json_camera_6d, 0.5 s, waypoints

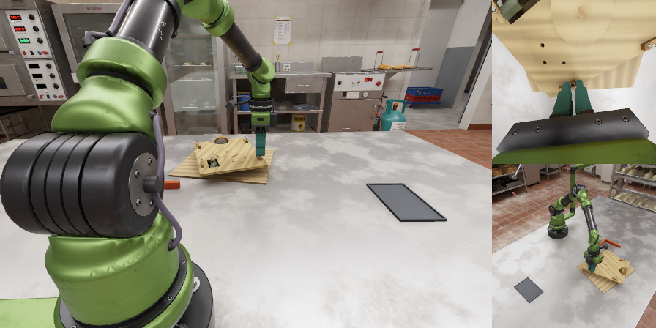R 43 -41 690, 1 90 43, 7 -43 90, 12. Camera 314, -1 -90 -43
{"arm": {"position": [0.043, -0.041, 0.690], "rotation": [-0.998, -0.015, 0.065, 0.065, -0.428, 0.901], "gripper": 0.012}}

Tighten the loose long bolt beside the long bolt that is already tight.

{"arm": {"position": [0.043, -0.043, 0.693], "rotation": [-0.791, 0.273, -0.548, -0.612, -0.326, 0.720], "gripper": 0.012}}
